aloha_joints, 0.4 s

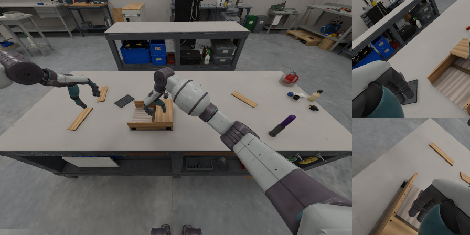R joints 71 10 -52 84 58 -88 -38, 700 123 142, 6 -21 -98, -2 98 -21, 66, tips 21 15 153, 30 102 155, 6 101 154. L joints -26 100 37 112 81 -43 19, 648 451 294, 0 0 -100, -96 27 0, 72, tips 21 -12 153, 30 -104 155, 6 -104 155. Torso joints 501. Base. Head 0 50. Camera 179 0 705, 64 0 -77, 0 -100 0
[-0.451, 1.741, 0.648, 1.962, 1.418, -0.754, 0.332, 0.61, 0.021, -0.012, 0.153, 0.030, -0.104, 0.155, 0.006, -0.104, 0.155, 1.234, 0.173, -0.908, 1.473, 1.012, -1.530, -0.655, 0.56, 0.021, 0.015, 0.153, 0.030, 0.102, 0.155, 0.006, 0.101, 0.154, 0.501, 0.000, 0.000, 0.000, -0.001, 0.874]

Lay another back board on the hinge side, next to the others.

[-0.451, 1.742, 0.648, 1.962, 1.419, -0.753, 0.332, 0.61, 0.021, -0.011, 0.153, 0.030, -0.103, 0.155, 0.006, -0.104, 0.155, 1.250, 0.172, -0.899, 1.488, 1.022, -1.553, -0.640, 0.56, 0.021, 0.015, 0.153, 0.029, 0.101, 0.155, 0.006, 0.101, 0.154, 0.501, 0.000, 0.000, 0.000, -0.001, 0.874]
